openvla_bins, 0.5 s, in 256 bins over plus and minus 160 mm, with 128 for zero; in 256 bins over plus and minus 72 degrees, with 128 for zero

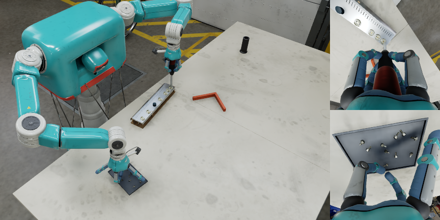R -182 275 1247, -3 80 60, -19 59 -79, 4, tips 0 -9 112, 96 0 109, 0 9 111, -96 0 109. L 36 -208 1542, -2 71 71, -78 -46 43, 22, tips 0 18 120, 18 0 120, 0 -17 119, -18 0 120. Base. Camera 1091, 0 -71 -70

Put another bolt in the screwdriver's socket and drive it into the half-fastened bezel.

128 128 128 128 128 128 9 128 128 128 128 128 128 128 128 128 128 128 128 126 129 126 128 128 128 15 128 128 128 128 128 128 128 128 128 128 128 128 128 128 128
